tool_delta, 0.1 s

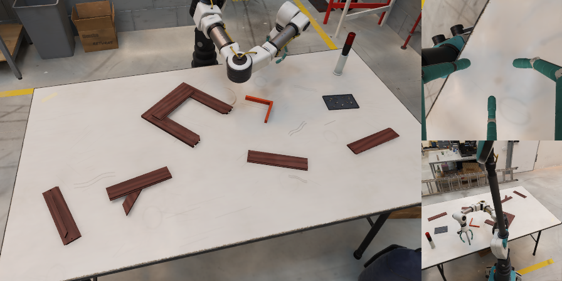R 305 959 1388, -13 96 23, 27 26 -93, 80, tips 0 -46 200, 40 23 200, -40 23 200. Base. Camera 1783, 1 76 66, 100 -1 0

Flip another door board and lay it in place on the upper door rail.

R500501497500500500501t500500500i500500500m500500500 B500500500
